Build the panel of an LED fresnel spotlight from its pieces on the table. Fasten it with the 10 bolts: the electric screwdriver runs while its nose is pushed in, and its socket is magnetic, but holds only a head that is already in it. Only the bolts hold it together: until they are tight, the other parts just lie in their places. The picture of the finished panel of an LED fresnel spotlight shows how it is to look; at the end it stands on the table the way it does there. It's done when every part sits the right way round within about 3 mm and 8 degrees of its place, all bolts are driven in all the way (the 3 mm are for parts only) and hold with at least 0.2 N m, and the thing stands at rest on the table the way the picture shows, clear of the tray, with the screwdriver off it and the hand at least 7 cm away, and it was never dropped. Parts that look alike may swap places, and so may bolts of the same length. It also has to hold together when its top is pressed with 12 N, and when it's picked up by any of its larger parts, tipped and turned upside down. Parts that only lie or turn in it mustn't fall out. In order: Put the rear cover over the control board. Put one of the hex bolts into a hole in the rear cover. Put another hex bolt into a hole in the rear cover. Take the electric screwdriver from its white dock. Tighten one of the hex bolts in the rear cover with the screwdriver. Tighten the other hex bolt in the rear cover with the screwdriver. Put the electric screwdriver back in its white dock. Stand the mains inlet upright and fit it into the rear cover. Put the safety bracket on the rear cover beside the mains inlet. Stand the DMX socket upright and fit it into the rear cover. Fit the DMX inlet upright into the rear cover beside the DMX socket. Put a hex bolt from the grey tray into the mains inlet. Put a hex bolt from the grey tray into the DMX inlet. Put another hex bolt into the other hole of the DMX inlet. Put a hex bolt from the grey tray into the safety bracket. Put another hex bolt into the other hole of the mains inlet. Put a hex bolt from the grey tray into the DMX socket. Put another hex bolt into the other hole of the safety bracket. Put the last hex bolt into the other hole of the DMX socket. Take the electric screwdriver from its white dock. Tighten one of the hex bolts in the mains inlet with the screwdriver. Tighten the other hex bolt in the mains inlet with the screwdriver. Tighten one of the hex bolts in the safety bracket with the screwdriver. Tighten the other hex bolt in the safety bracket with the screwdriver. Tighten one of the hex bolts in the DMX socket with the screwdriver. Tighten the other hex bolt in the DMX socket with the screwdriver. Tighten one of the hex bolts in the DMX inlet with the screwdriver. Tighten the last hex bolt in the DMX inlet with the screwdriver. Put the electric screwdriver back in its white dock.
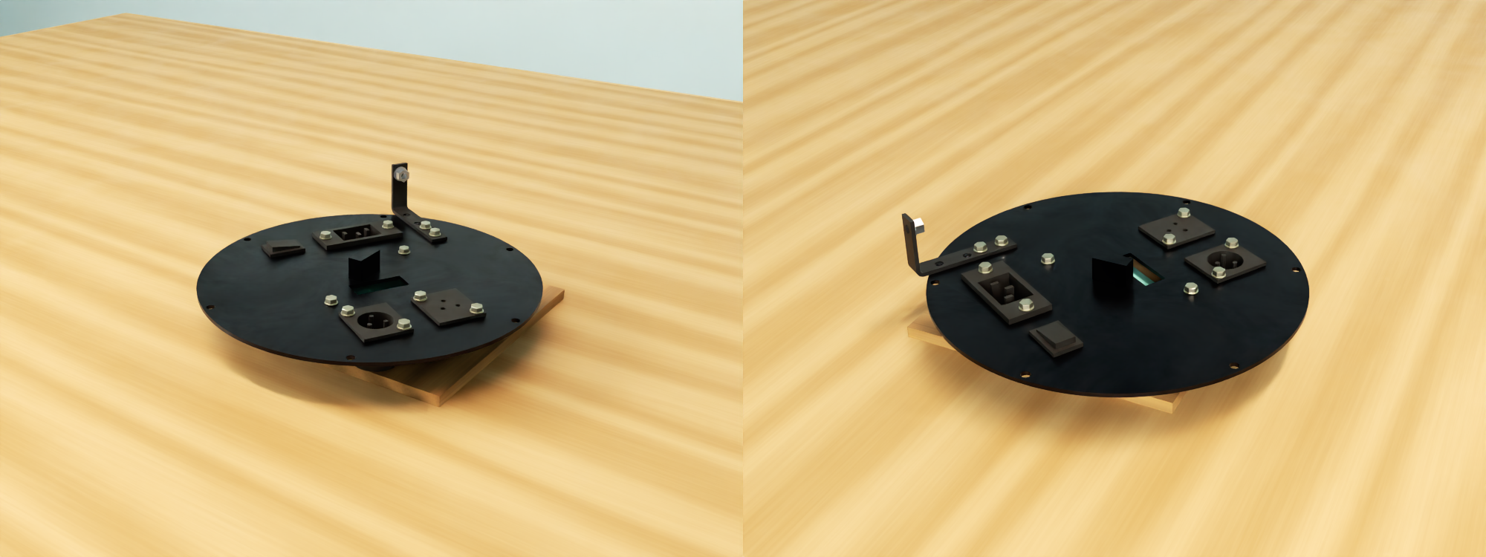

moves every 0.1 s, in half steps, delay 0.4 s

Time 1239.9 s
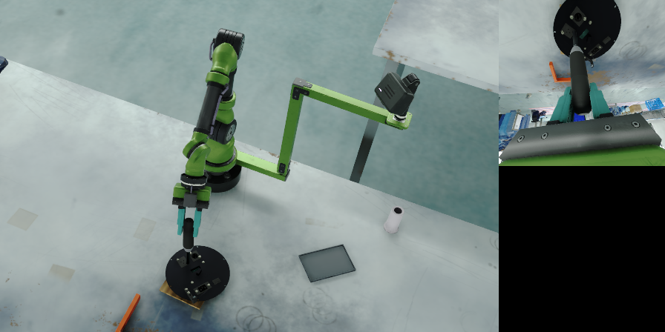C548 R493855499495581442600500491031e513773599

hold
hold
hold
R501510503
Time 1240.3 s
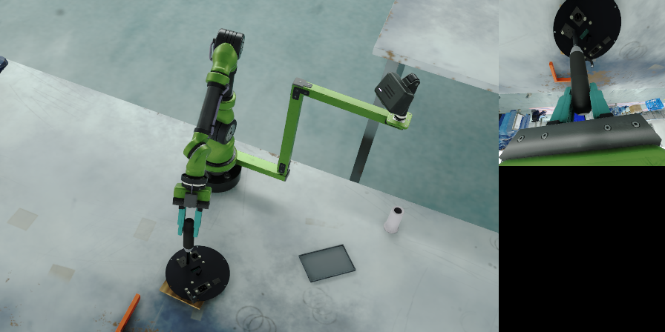C548 R493856499495581442600500491031e514773599

R501512503
hold
hold
hold
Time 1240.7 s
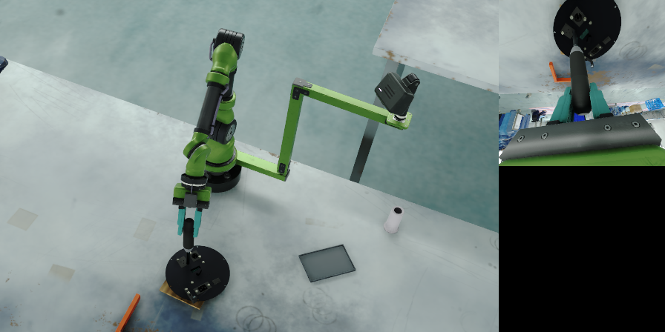C548 R493856499495581442600500491031e513773599

R502512501
hold
hold
hold
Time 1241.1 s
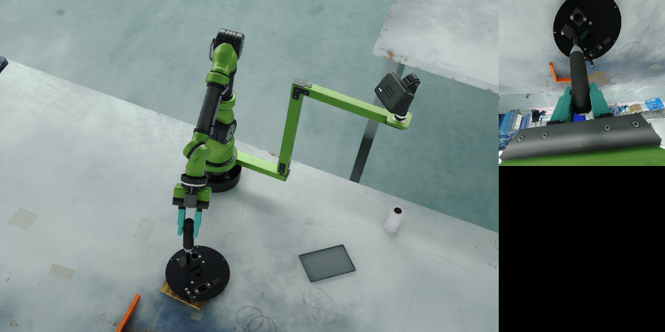C548 R493856499495581442600500491031e513773599

hold
hold
hold
hold
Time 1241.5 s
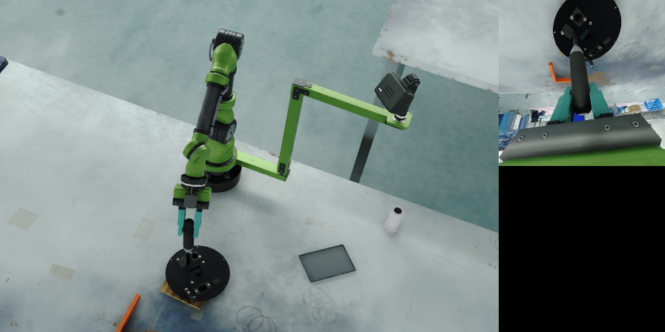C548 R493856499495581442600500492031e513773599

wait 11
R502510501
R501506498
R499502497
R500498500
R497498501499500497500
R493498502500500494500
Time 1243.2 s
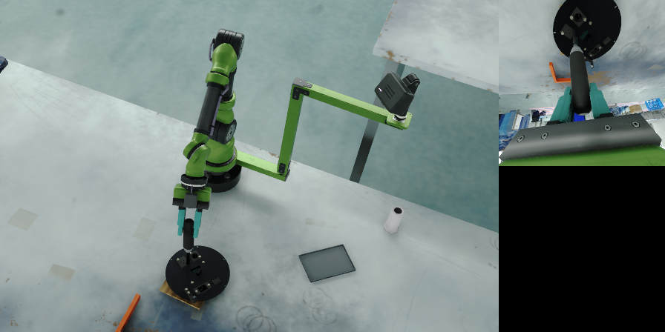C548 R493856499495581442600500491031e513773599

R482500502501500487500
R473500503499500480500
R464502503499500476500
R458504503498500471500
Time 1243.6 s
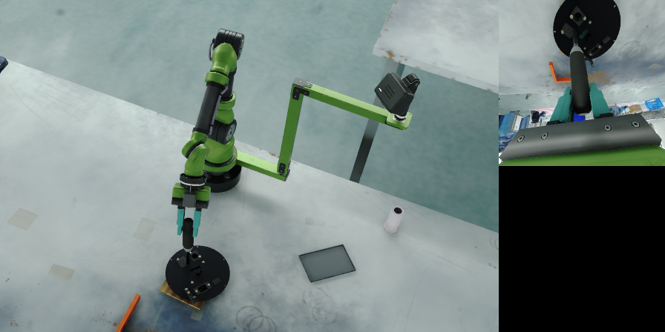C548 R493855499496581442600499491031e513773599

R455506504497500469500
R454508504497500469500
R456510502498502471500
R463508503497502475500
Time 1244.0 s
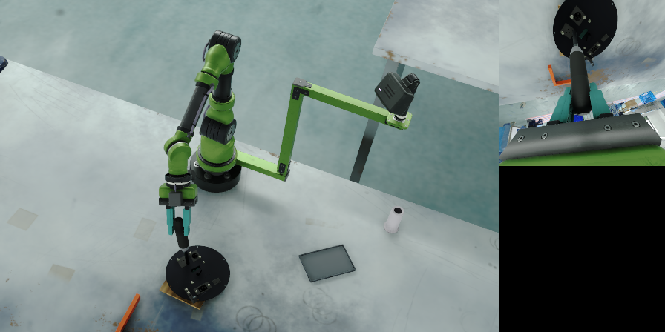C548 R487856499509580441598483492031e510773596

R474502501496502481500
R487496501498500489500
R500490500501500498500
R511482500502500507500
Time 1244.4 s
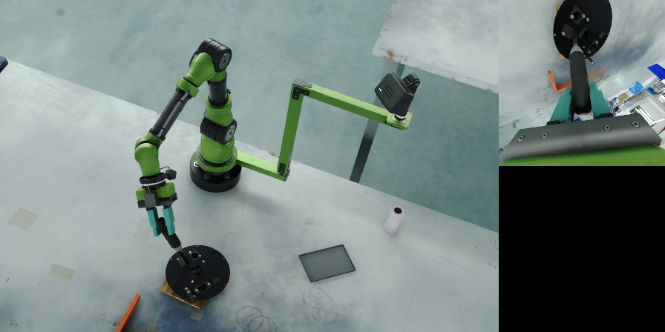C548 R478858500525576440593463492031e504773588

R523476500502500518500
R529472503503500527500
R528474506503500531500
R522478509504500534500
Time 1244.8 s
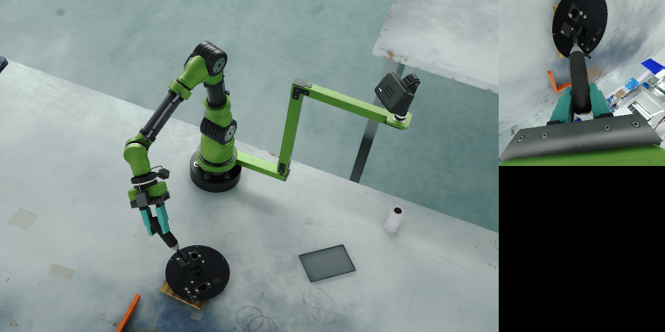C548 R475857500531573439590456492031e501774585

R515486510502500533500
R511492511502500529500
R507498509501500524500
R506504507502500518500
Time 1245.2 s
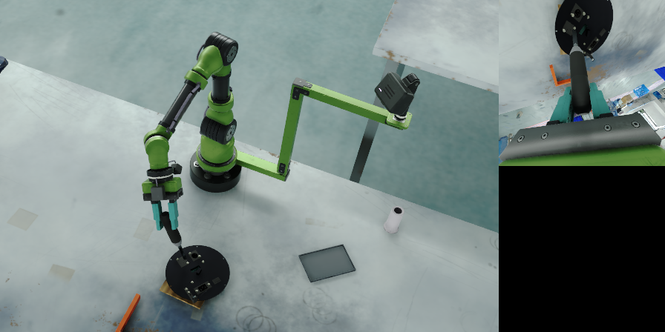C548 R480852501515579441597476491031e508773594

R505504504500500511500
hold
hold
hold
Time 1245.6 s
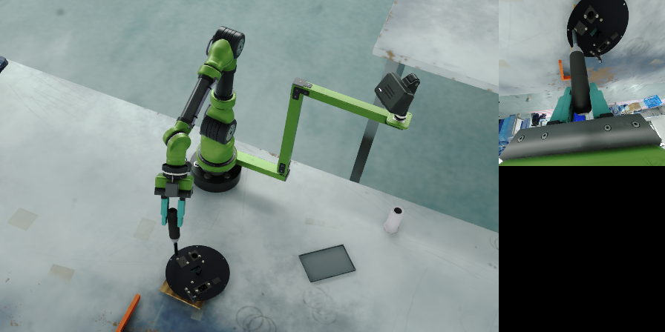C548 R483850503498582442600496491031e513773601

hold
hold
hold
hold
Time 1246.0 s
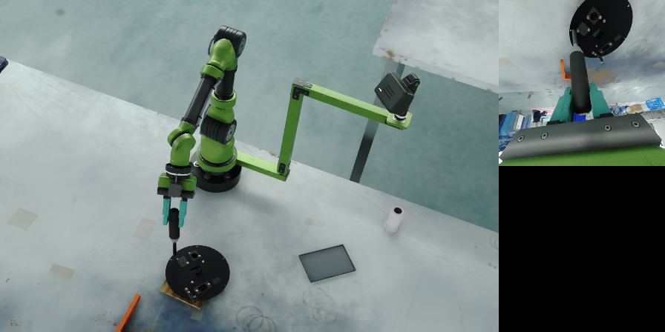C548 R483851503495581442600499491031e514773602

hold
hold
hold
hold
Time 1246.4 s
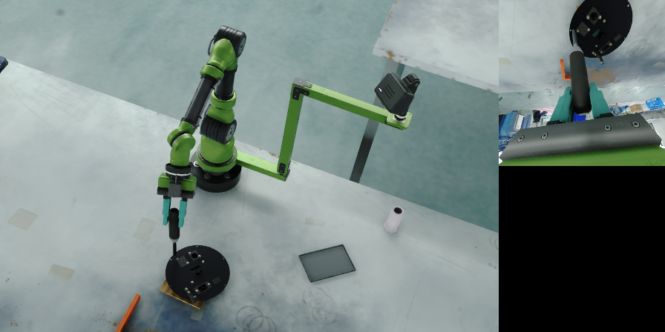C548 R483851503495581442600499491031e514773602

hold
hold
hold
hold
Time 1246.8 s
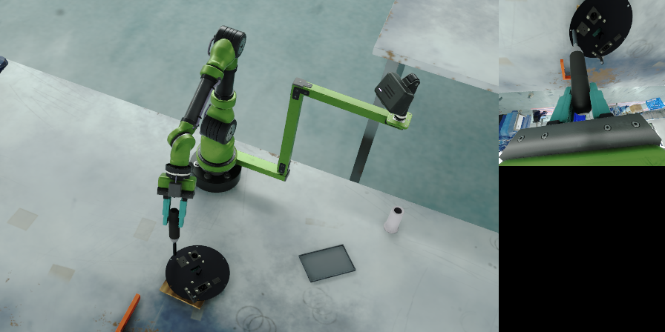C548 R483851503495581442600499491031e514773602

hold
hold
hold
hold
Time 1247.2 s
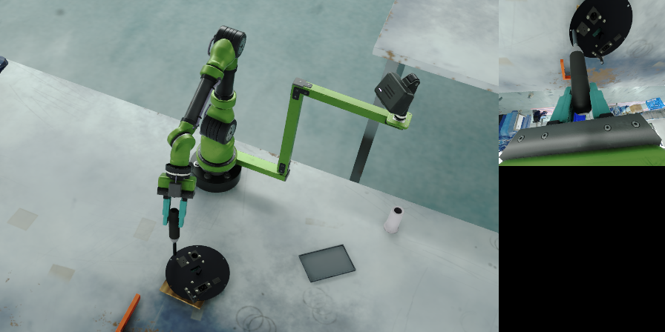C548 R483851503495581442600499491031e514773602

hold
hold
hold
hold
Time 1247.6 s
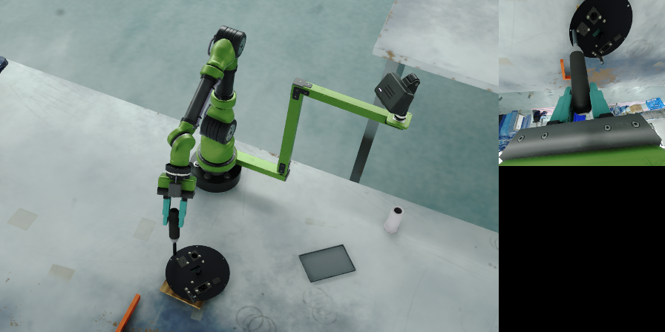C548 R483851503495581442600499491031e514773602

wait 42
R502500494504500501500
R508502486506500502500
R510504480508500501500
R510504478508500501500
R509506482506500500500
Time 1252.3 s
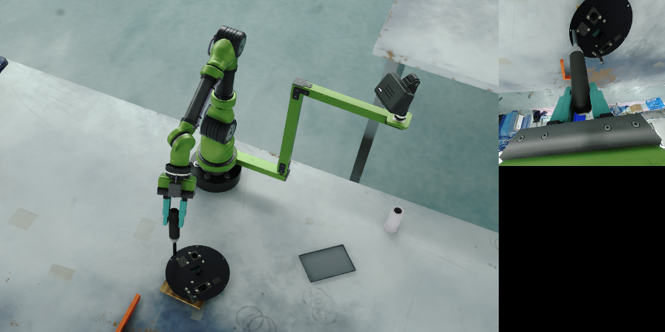C548 R483851503495581442600499491031e514773602

R506506490504500500500
R504504495
hold
hold
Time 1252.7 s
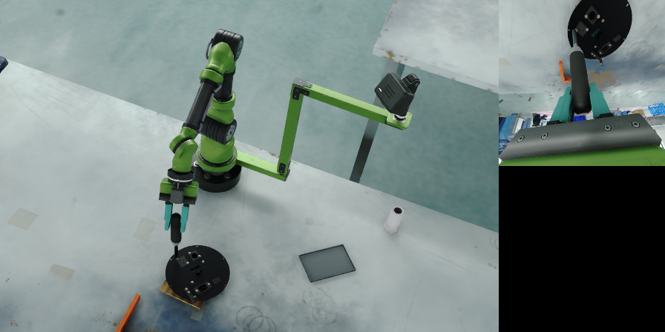C548 R485852500495585447600501491031e512773598

R500498500
hold
hold
hold
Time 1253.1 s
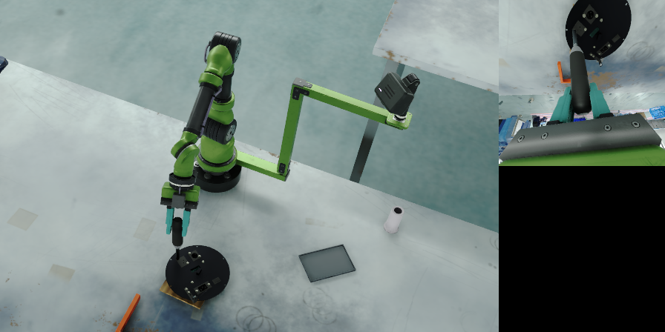C548 R486853498495586449600501491031e511773595

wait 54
R501498503
R500498504497500501500
R500498504
hold
hold
hold
hold
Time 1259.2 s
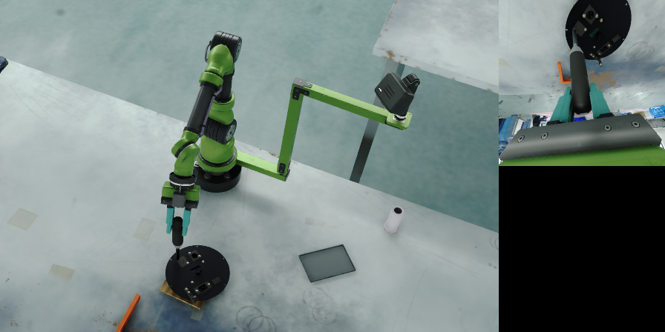C548 R486853499494585448600501491031e511773596

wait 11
R502500494504500500500
R504500491508500501500
R503498493
hold
hold
hold
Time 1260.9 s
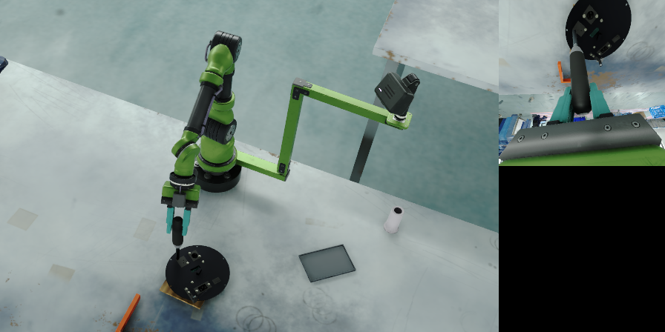C548 R486853498494586449600501491031e511773596

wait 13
R498498499
R496498499501500498500
hold
hold
hold
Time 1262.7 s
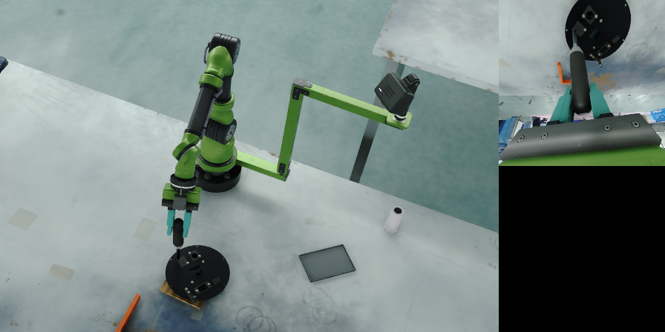C548 R487853497494587451600502491031e510773594

hold
hold
hold
hold
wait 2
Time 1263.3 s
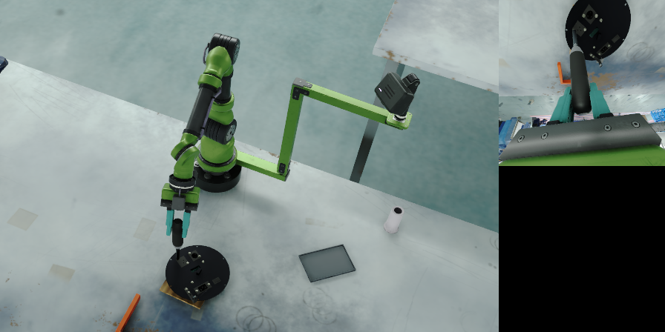C548 R486853497495587451600501491031e510773594

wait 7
R500502500
R500504500
R500506500
R500506500
hold
R500502500
R501502503
R501504503
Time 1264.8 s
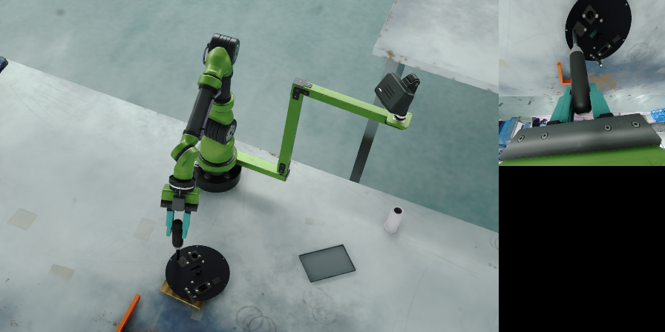C548 R486854497495587451600501491031e510773593

R501506503
R501510503
R501512503
R500510504
